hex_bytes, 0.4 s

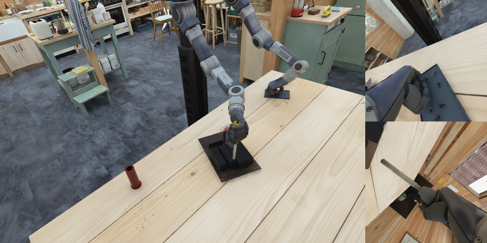R 90 575 577, -75 11 -65, 66 15 -74, 0, tips 36 65 102, 20 35 71, 5 34 70, -9 30 66, -21 29 64. L 485 803 1184, 0 100 -1, 95 0 -30, 0, tips 18 -40 106, 19 -52 108, 7 -45 63, -10 -43 56, -22 -42 51. Base. Camera 1562, -7 62 78, 99 12 0

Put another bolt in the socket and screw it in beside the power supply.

800800800800800800FFF80080080080080080080C80080080080080080080080080F7F97EA80782B800FFF8008008008008008008017F37F0800800800800800800800800800
